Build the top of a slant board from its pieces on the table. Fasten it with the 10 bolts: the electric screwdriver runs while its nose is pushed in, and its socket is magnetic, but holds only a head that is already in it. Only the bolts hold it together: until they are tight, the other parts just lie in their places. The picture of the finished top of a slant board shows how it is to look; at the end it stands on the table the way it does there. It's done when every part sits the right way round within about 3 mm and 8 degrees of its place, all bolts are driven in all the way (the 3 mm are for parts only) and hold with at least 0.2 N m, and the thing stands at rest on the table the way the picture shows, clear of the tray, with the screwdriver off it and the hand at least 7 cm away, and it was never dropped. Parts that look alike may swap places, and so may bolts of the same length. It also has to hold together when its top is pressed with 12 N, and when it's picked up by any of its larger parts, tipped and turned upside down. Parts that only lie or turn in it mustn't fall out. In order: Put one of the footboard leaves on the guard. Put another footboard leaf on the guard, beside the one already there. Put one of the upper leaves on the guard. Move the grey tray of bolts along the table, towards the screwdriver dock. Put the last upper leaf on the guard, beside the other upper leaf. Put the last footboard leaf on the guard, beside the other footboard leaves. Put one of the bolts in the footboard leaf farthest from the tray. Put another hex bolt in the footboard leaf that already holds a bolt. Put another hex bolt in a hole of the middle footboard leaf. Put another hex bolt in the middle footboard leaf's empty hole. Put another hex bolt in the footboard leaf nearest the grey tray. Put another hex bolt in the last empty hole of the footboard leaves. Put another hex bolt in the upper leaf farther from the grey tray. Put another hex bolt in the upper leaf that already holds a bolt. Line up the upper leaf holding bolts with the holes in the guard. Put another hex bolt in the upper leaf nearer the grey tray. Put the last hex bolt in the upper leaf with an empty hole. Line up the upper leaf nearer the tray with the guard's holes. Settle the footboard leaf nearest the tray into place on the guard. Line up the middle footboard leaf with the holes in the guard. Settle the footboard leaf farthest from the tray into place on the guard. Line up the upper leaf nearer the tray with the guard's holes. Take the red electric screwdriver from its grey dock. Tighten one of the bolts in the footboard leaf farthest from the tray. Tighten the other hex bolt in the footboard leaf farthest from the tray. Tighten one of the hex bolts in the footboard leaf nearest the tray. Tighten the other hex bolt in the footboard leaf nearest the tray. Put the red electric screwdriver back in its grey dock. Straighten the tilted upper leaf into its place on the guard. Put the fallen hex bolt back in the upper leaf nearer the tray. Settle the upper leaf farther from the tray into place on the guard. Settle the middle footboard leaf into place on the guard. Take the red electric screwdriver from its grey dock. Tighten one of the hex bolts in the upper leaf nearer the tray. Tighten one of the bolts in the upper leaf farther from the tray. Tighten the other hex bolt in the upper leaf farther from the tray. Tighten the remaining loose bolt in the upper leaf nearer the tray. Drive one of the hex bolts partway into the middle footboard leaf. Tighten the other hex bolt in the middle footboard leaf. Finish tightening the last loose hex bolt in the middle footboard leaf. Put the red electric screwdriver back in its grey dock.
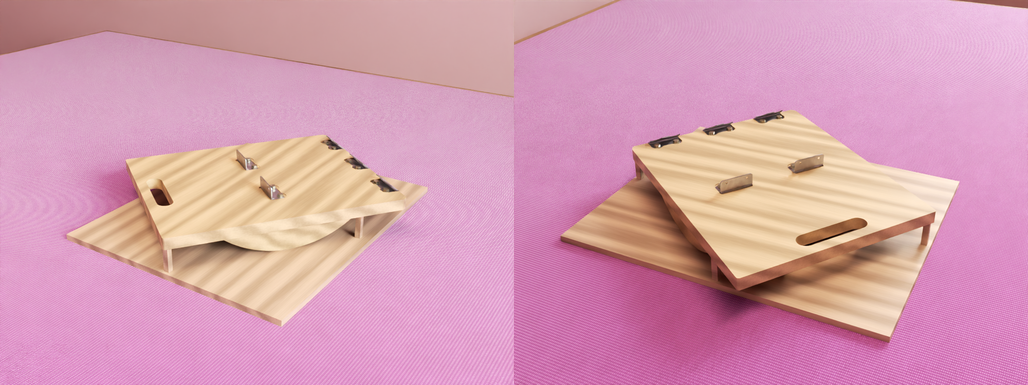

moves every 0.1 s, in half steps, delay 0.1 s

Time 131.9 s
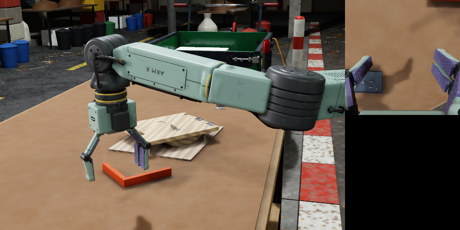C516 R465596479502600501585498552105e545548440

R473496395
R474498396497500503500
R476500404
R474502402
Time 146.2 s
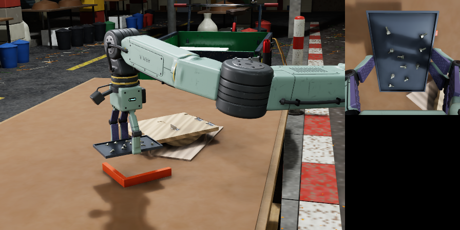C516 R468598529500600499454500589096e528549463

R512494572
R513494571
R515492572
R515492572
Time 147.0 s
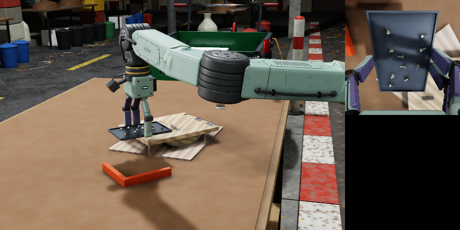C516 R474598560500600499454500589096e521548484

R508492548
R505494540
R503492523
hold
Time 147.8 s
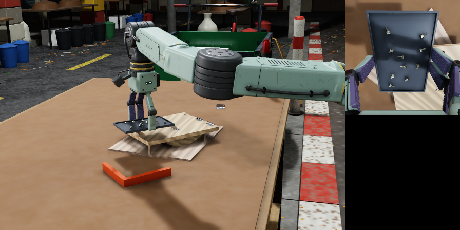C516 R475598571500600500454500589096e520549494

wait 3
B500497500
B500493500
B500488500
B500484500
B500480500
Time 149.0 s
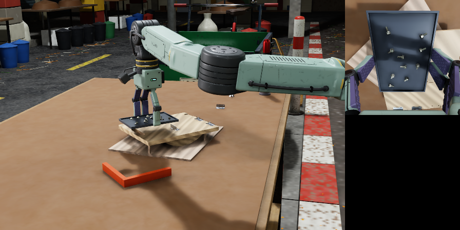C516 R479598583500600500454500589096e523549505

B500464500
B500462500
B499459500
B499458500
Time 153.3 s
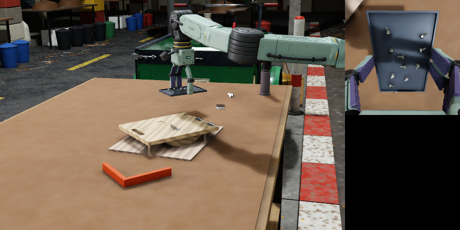C516 R505598672500600500454500589096e549549594

R498510516
R498522513
R497530506
R499534501
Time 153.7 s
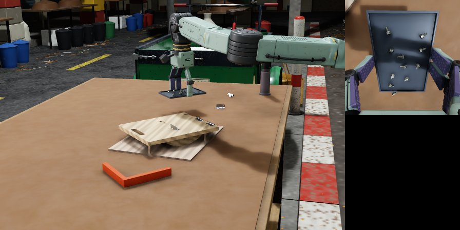C516 R504601674500600500454500589096e549550596

R501536501
R503536500
R503534500
R503526497
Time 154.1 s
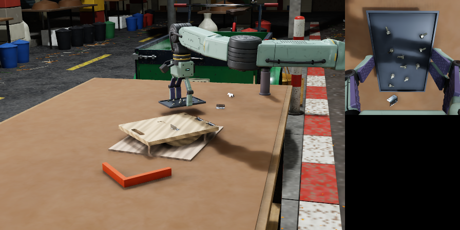C516 R504610674500600500455500589096e549554596

R501518499
R500510500
R501504501
R503502500
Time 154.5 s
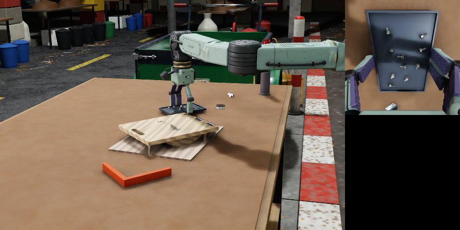C516 R505616674500600500455500589096e549557595

R503504500
hold
hold
hold
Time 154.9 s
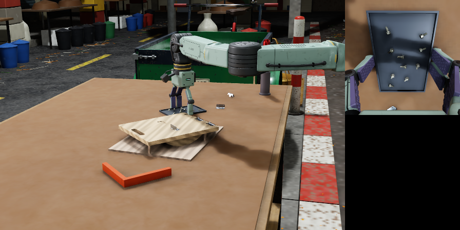C516 R505618674500600500454500589096e549558595

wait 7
R500500500500500500514
R500500500500500500510
hold
hold
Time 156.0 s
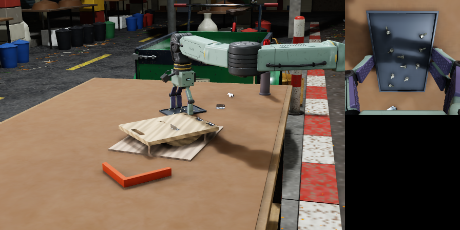C516 R505618674500600500454500589102e549558595

R500500500
R499488499
R496472499
R494450497
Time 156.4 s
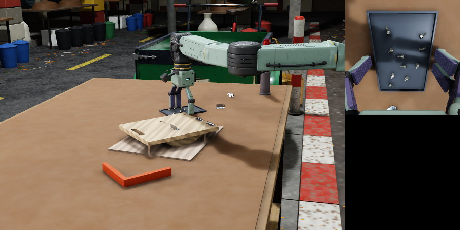C516 R505617674500600500454500589106e549558595

R496436499
R497438497
R497452497
R497472497
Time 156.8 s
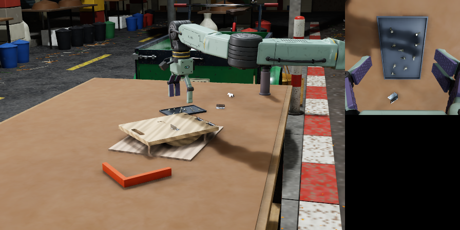C516 R504605674500600500454500589106e549552596

R500494500
hold
hold
hold
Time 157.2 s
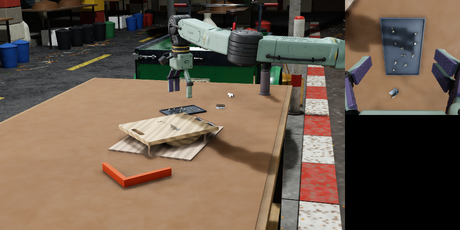C516 R504602674500600500454500589106e549550596

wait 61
R504494501500502500460
R516482504500504500500
R537476512500508500500
R566484519500514500500
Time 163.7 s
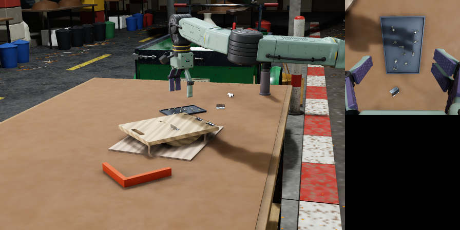C516 R505601674500600500456500590101e549549596

R586496525500518500500
R594502528500520500500e500508494
R593502529499522499500
R593502529499522499500
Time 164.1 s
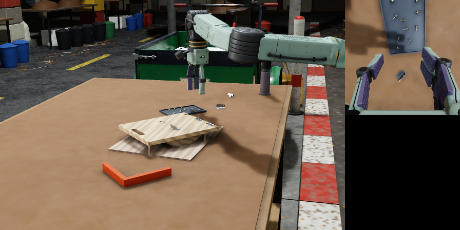C516 R521599679499600500467499594065e550549593

R579504524499518499500
R555512516500512497500
R530518507500506497500
R511512503
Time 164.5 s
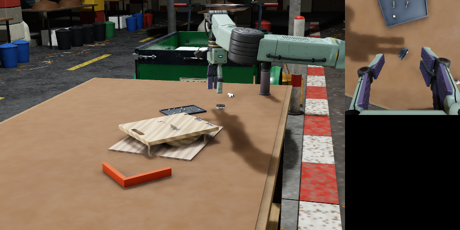C516 R537600684499600500479500598066e549549595

hold
hold
hold
hold
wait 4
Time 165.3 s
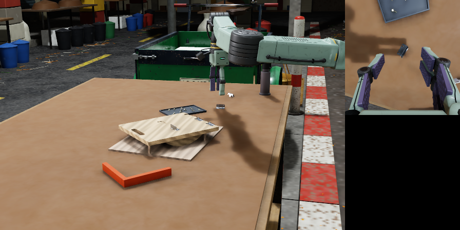C516 R539601684500600500480500598066e549550595

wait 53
R507506502500500500474
R517516503
R528530506500496500500
R541542508500494500500
R544544508500494500500
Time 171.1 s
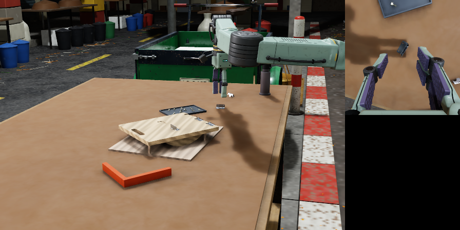C516 R542605685500600500479500598049e549552595

R535536508
R520520506500498500500
hold
hold
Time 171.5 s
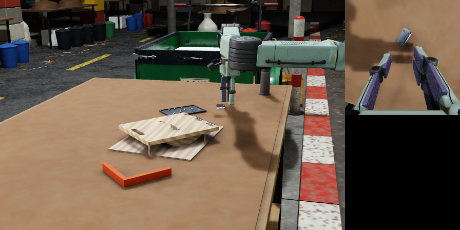C516 R549612686499600499476500597040e549555596

hold
hold
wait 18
R500500500500502500490
R499500501500516500500
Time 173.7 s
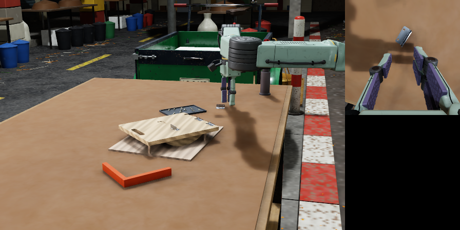C516 R549612686500600499476500597040e549555596

R497500500500536500500
R494500500500558500500
R493500498500576500500
R494500500501584499500e500510497
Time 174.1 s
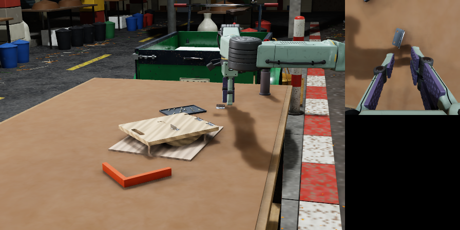C516 R548612686500600499507501600030e549555596

R494498500501586499500
R494498500500586500500
R492496500501590501500
R493498501500590500500
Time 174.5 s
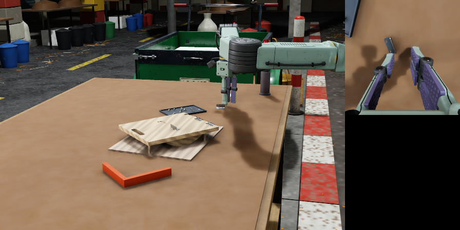C516 R547612686500600500565500576030e549556596

R493498501500586500500
R494498500500586500500
R493498498500588500500
R492498500500588500500
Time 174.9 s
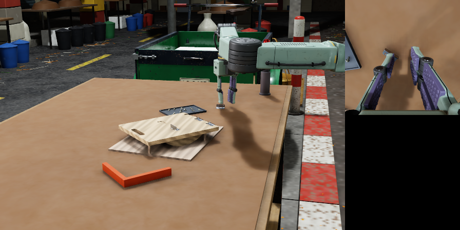C516 R546611686500600500597500522030e549556596

R493498501500588500500
R493498501500588500500
R493498498500588500500
R493498498500588500500
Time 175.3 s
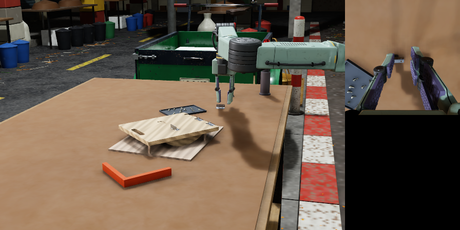C516 R544611686500600500592500460030e549556597

R493498498500590500500
R494498500500586500500
R493498498500586500500
R493498498500588500500
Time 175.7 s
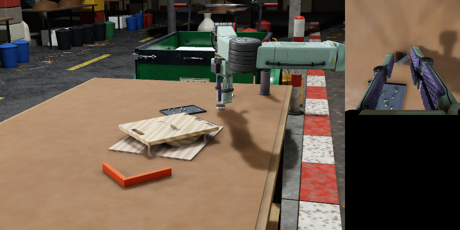C516 R543610686500600499549499413030e549556596

R493498498500588500500
R494498500500584500500
R494500500500576500486
R496508499500554500500
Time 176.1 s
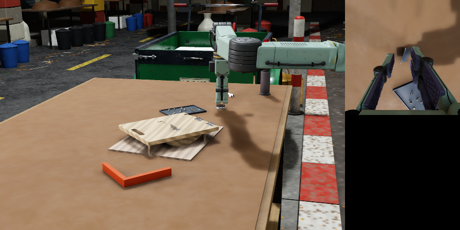C516 R541610686500600499489499401030e549556596

R497518500500532500500e499518499
R499522501500514500500
R500520500
R500514500
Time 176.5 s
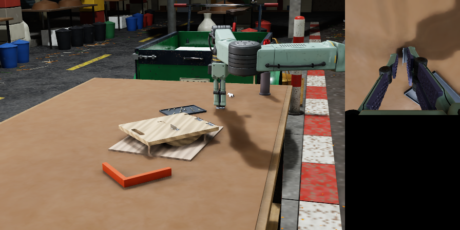C516 R541614686500600499469499405016e549558596

R500504500500500500484
R500500500
hold
hold
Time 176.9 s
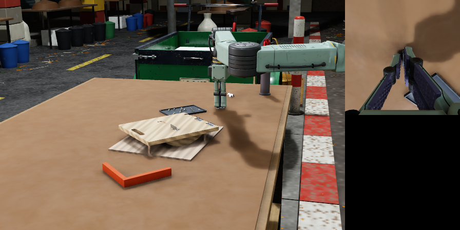C516 R541615686500600499468499405001e549559596

hold
hold
hold
hold
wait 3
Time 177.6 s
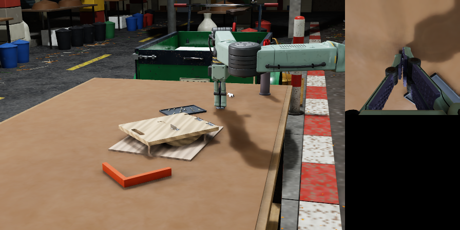C516 R541615686500600499469499405000e549559596

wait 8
R500494500
R497474497
R493450493500498500500
R487424484500494500500
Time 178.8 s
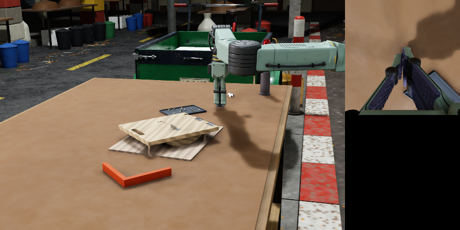C516 R540611685500600499469499405000e549558596

R481418471500484500500
R468436456501468499500
R458468446500452497500
R454490441500442497500
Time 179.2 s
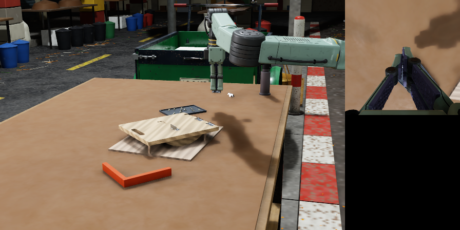C516 R535597678500600500485500401000e550550592

R453496440501440499500
R454498439500440500500
R451500439500440500500
R448504436500440500500
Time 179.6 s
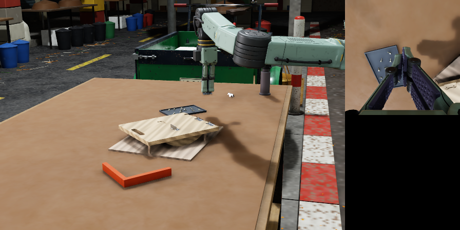C516 R526596666501600501528501404000e552549581

R447504434501440499500
R451502436501440499500e513508459
R454500436501440501500
R456500434501440501500
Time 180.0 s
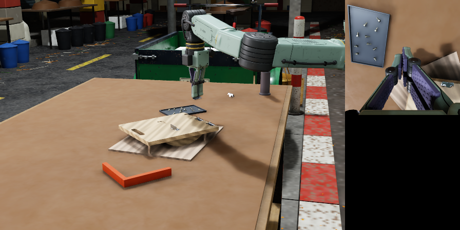C516 R515596652501600503566501425000e554550572

R453500432501440501500
R453498432501440499500
R454498436500442500500
R457498433501440501500
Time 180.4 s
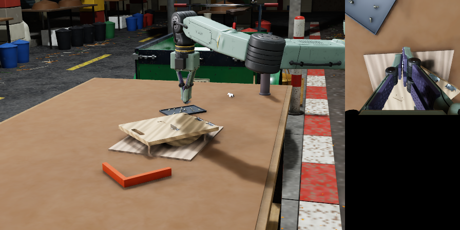C516 R505596638500600504592502461000e558550564

R458500434501442501500
R457502433501440501500
R457504433501440501500
R461502434501440501500
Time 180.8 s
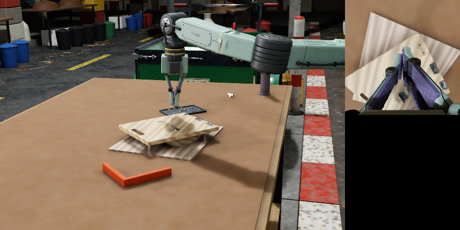C516 R496596624497600504600503504000e561549559

R465498436500442503500
R467500440500444503500
R471508450500454503500
R481524469500472500500
